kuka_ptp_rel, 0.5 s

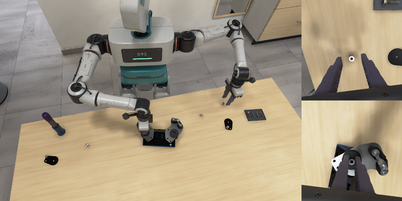R joints 88 13 -93 92 -92 87 -11, 433 -2 97, 1 0 -100, -100 0 -1, 14. L joints 94 116 -106 121 -98 80 -75, 225 519 54, 0 -1 -100, 98 18 -1, 46. Torso joints 318. Base. Camera 892 23 1114, -54 1 -84, 4 100 -1

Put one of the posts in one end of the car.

R: PTP_REL {A1 0.04, A2 -0.14, A3 -0.05, A4 -0.15, A5 0.06, A6 0.15, A7 -0.07}
R: GRIP(28.9)
L: PTP_REL {A1 -0.34, A2 -0.30, A3 -0.79, A4 0.08, A5 -0.45, A6 -1.05, A7 0.47}
L: GRIP(31.9)
